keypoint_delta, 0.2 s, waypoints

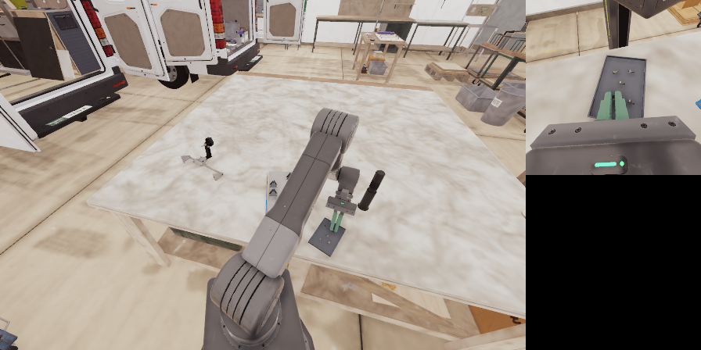R 290 717 449, -31 67 -68, -91 0 41, 6. Base. Camera 736, 0 68 73, 100 0 0

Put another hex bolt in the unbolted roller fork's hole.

R500496500495500502504500498 B500500500
